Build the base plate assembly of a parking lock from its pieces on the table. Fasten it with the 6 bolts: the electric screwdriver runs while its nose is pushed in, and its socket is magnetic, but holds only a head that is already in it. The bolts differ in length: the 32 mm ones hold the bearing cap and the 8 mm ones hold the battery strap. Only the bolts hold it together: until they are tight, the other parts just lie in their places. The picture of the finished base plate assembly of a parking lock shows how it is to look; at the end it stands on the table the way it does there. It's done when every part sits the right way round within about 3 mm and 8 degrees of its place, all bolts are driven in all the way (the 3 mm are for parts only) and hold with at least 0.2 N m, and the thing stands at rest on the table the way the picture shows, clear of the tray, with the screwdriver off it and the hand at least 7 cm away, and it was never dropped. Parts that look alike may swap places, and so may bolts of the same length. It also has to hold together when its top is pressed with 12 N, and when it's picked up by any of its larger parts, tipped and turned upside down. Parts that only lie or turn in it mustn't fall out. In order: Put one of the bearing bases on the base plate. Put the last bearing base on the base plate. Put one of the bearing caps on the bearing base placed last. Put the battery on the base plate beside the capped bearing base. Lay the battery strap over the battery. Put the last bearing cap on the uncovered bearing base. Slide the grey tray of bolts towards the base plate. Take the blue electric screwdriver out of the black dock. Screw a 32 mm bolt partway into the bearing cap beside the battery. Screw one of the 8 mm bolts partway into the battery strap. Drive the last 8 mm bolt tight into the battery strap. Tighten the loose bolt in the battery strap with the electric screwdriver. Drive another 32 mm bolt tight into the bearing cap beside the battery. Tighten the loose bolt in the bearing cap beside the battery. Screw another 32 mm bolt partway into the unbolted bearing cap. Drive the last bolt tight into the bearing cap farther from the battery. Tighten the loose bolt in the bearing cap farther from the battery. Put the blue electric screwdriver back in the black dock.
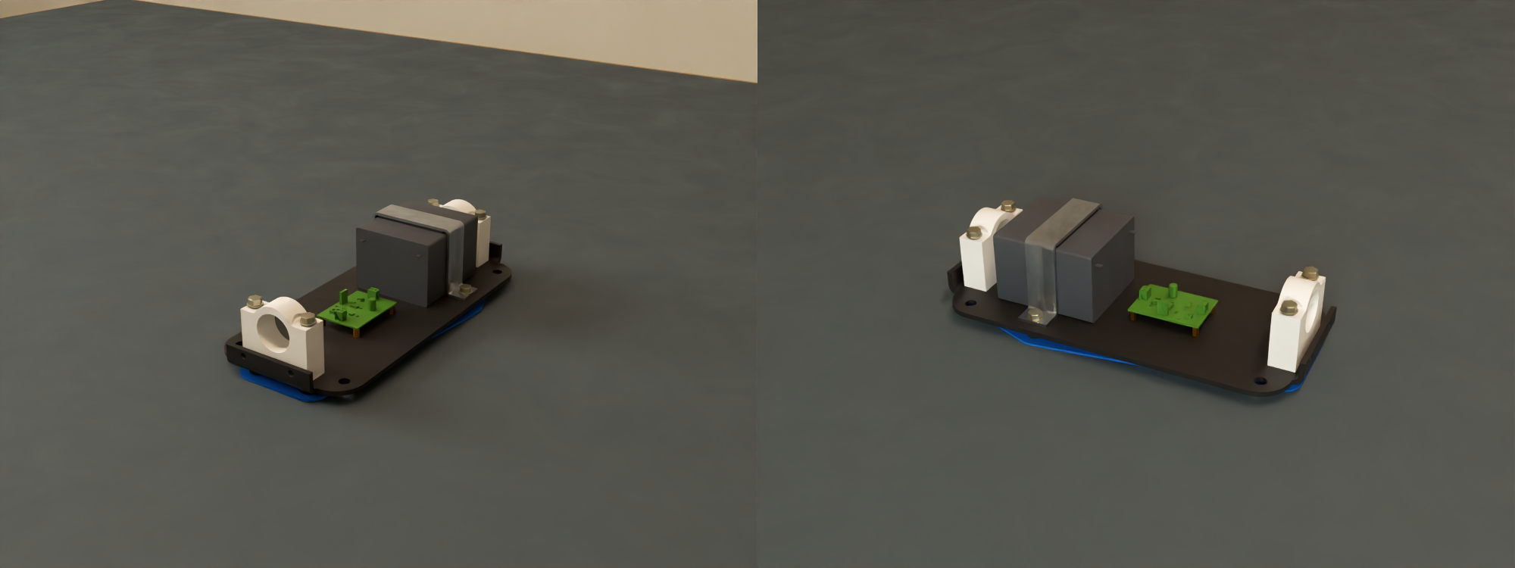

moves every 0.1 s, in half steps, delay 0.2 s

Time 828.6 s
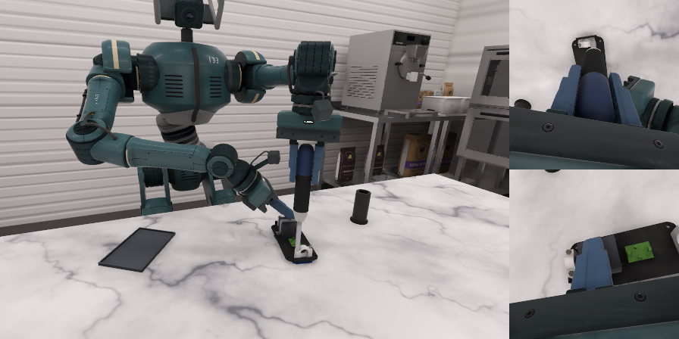C518 R524575409576564512515500401000e408534411 L523543381500600498402501519031e535492456

hold
hold
hold
hold
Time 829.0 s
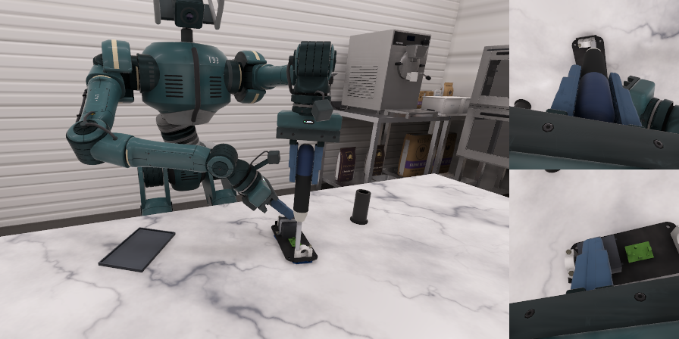C518 R524575409576564512515500401000e408534411 L523543381500600498402501519031e535492456

hold
hold
hold
hold
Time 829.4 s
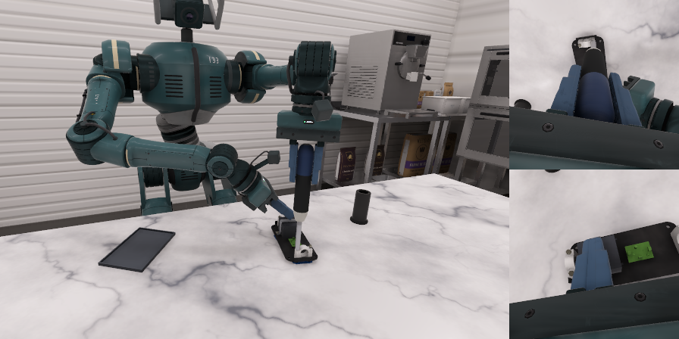C518 R524575409576564512515500401000e408534411 L523543381500600498402501519031e535492456

hold
R500504500
R500510500
R500512498 L500510498
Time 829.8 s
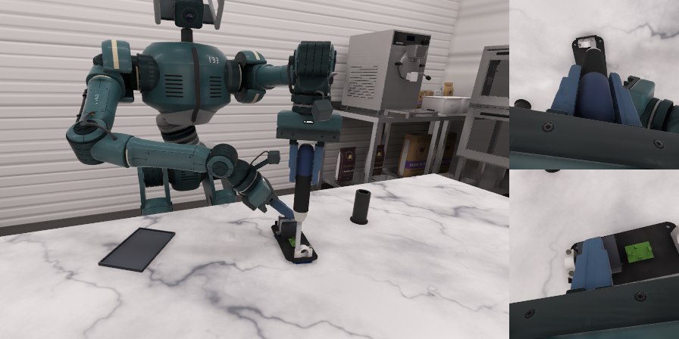C518 R524575409576564512515500401000e408534411 L523543381500600498402501519031e535492456

R500510498 L500504498
R500512500 L500500500
R500512500 L500496500
L502490500
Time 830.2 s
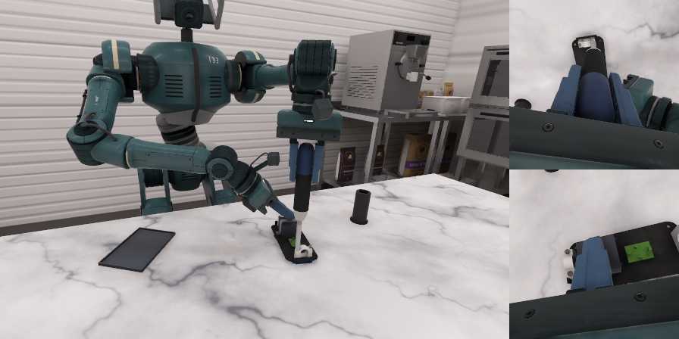C518 R524576409577563511515499401000e408535411 L523542381500600498402501519031e535492456

L504482500
R498508500 L510478501
R496500500 L518482504
R498496500 L524492504
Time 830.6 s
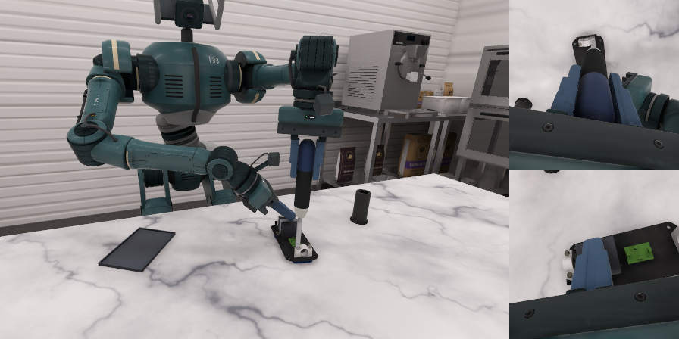C518 R524576408577563512515500401000e408535411 L524540381500600498402500519031e536491456

L523496506
L519496506
L514498503
L508498503
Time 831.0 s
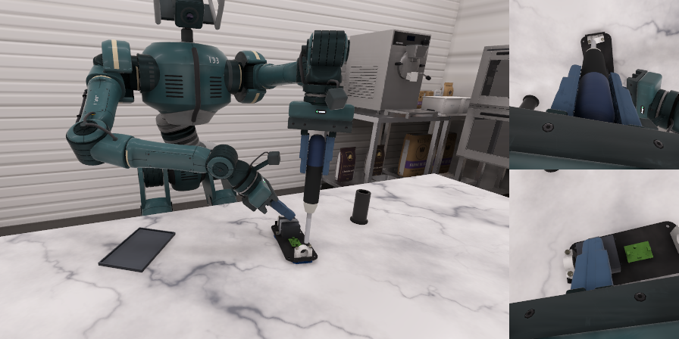C518 R524575408576564512515500401000e408534411 L529538382500600498402500519031e538490457

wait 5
L500498500
hold
hold
hold
hold
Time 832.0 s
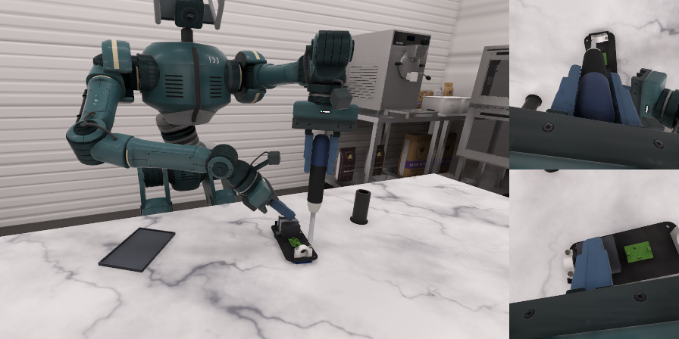C518 R524575408576564512515500401000e408534411 L530538382500600498402500519031e539490458

hold
hold
hold
hold
hold
hold
hold
hold
L500498500
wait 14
L500502500
L500506500
L502508500
L502508500
L502506500
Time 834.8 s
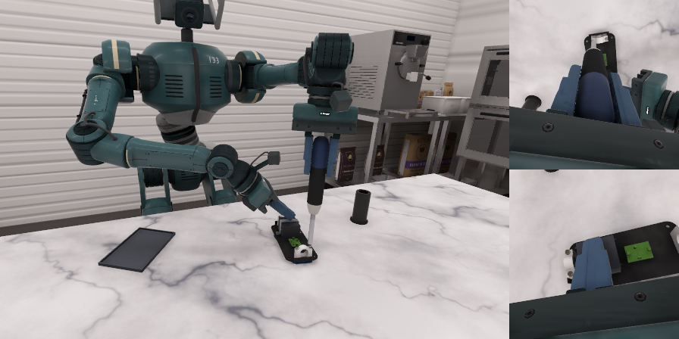C518 R524575408576564512515500401000e408534411 L530539382500600498402500519031e539490458

L500504500
L500504500500516500500
L500504498500536500500
L500504498500546500500
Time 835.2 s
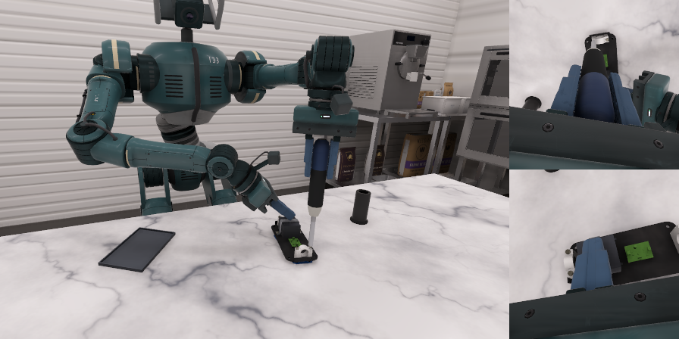C518 R524575408576564512515500401000e408534411 L531540382500600498403500524031e539491458

L500504500500550500500
L500504500500552500500
L500502500500550500500
L500502500500550500500
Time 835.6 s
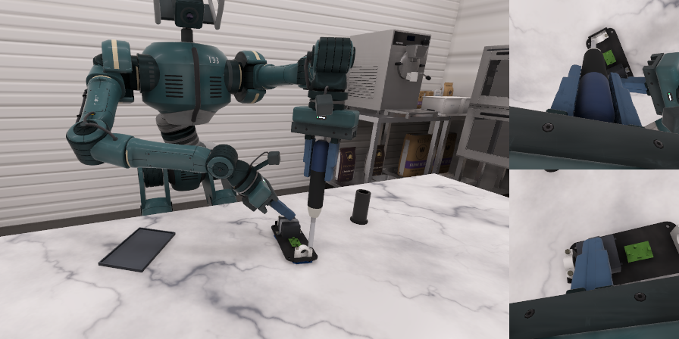C518 R524575408576564512515500401000e408534411 L531541382499600499416500554031e538491458

L500502500500550500500
L500502500500550500500
L498502500500550498500
L498502500498548500500
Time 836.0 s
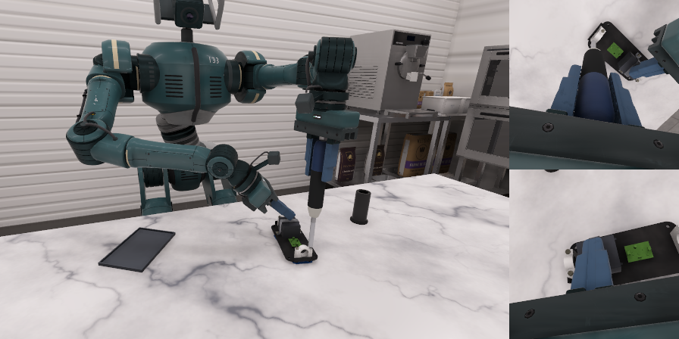C518 R524575408576564512515500401000e408534411 L531541382498600499447500584031e538492457

L500502500500548500500
L500502500500534500500
L500502500500514500500
hold
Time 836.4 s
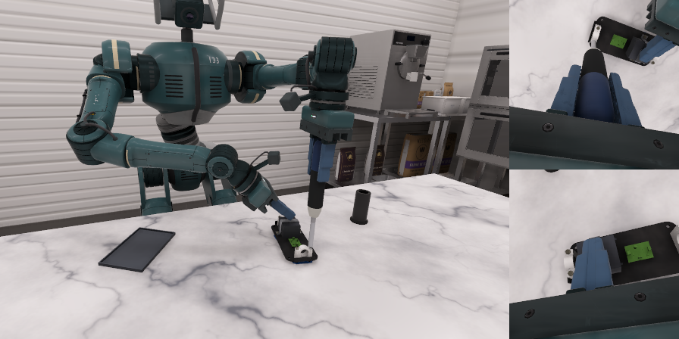C518 R524575408576564512515500401000e408534411 L531541382498600500475500597031e538492457

hold
hold
hold
hold
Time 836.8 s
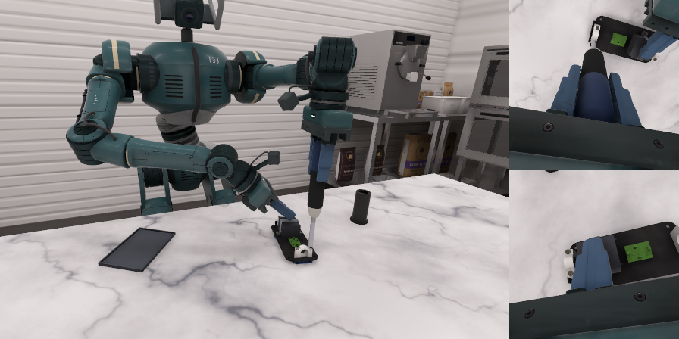C518 R524575408576564512515500401000e408534411 L531541383498600500478500598031e538492457

hold
hold
hold
hold
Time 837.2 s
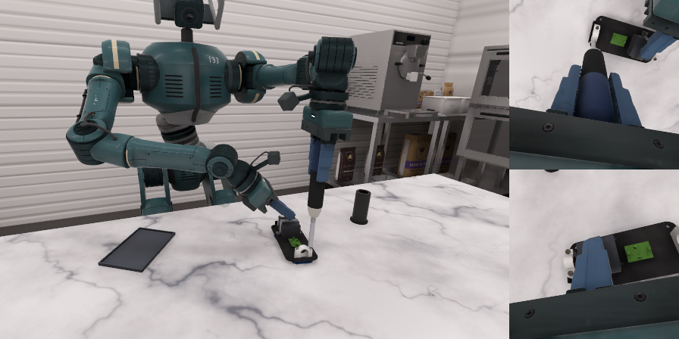C518 R524575408576564512515500401000e408534411 L531541383498600500478500598031e538492457

hold
hold
hold
hold
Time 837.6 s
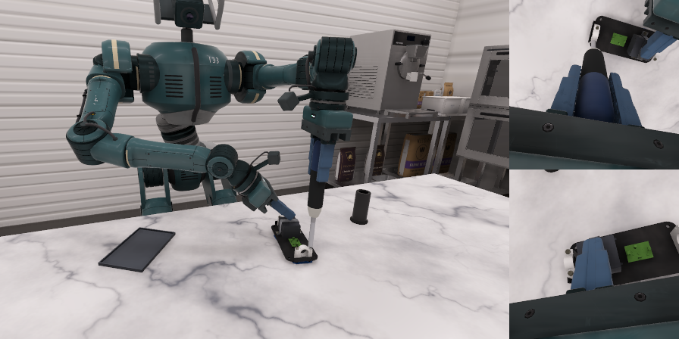C518 R524575408576564512515500401000e408534411 L531541383498600500478500598031e538492457

hold
hold
hold
hold
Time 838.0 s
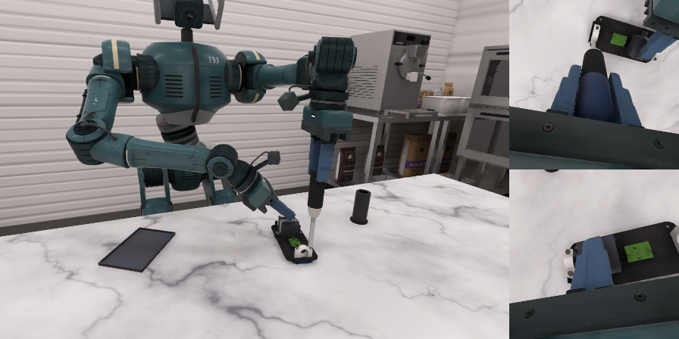C518 R524575408576564512515500401000e408534411 L531541383498600500478500598031e538492457

hold
hold
hold
hold
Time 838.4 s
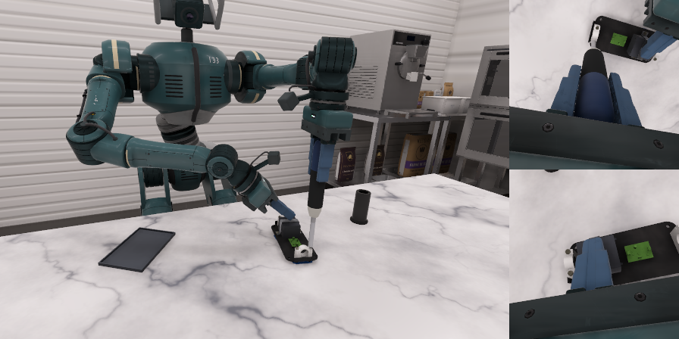C518 R524575408576564512515500401000e408534411 L531541383498600500478500598031e538492457

hold
hold
hold
hold
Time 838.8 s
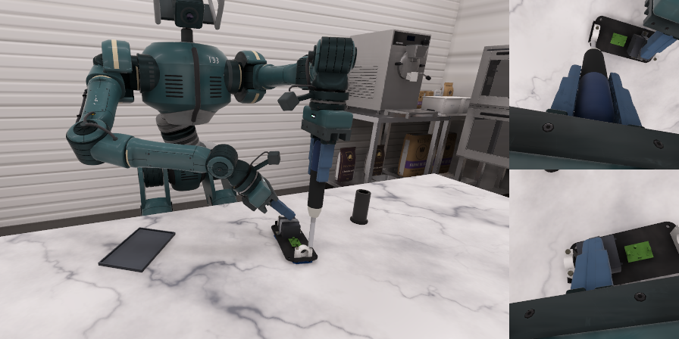C518 R524575408576564512515500401000e408534411 L531541383498600500478500598031e538492457

hold
hold
hold
hold
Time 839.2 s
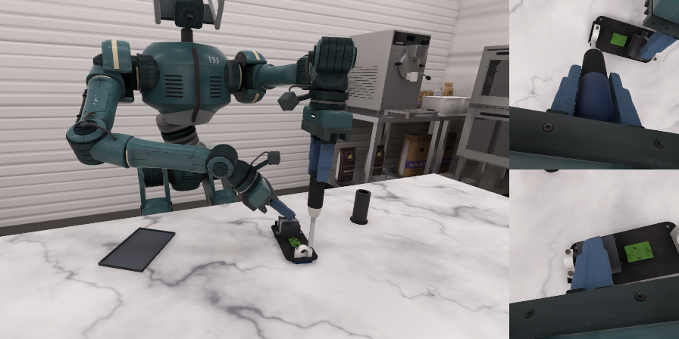C518 R524575408576564512515500401000e408534411 L531541383498600500478500598031e538492457

L500504498
L500508498
hold
L500508500
